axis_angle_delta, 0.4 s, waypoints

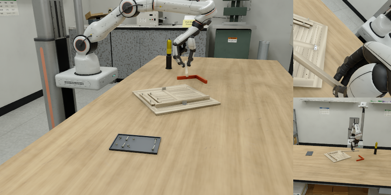R 674 -22 882, 12 1 -99, -96 -24 -12, 7, tips 22 50 177, 34 80 178, 9 78 178, -15 61 79, -31 60 72. Base. Camera 857 -1340 1167, -28 90 -34, 96 29 -1

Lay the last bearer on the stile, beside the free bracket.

position: -2.0 -5.9 -1.2; rotation: 0.05 0.11 -0.99 28.4; gripper: 0.0; thumb: 0.0 1.0 -0.3; index: -0.1 -0.3 -0.1; middle: -0.1 -0.6 -0.2; ring: 0.0 0.0 0.0; little: 0.0 0.0 0.0
base: 0.0 0.0 0.0
